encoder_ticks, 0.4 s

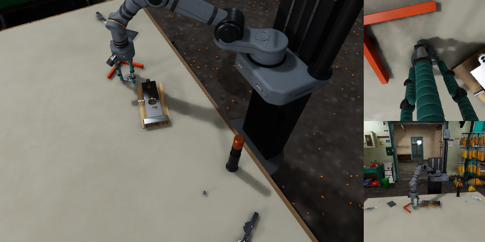R joints 39 -3 59 80 -12 48 56, 540 -361 18, 0 1 -100, -97 25 0, 56. Torso joints 730. Base. Camera 742 654 1025, -25 -53 -81, -90 44 -2
2497,2010,2718,2958,1909,2593,2680,56,730,0,0,2048

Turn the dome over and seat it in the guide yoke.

2542,1941,2646,2994,1897,2634,2593,51,731,0,0,2048
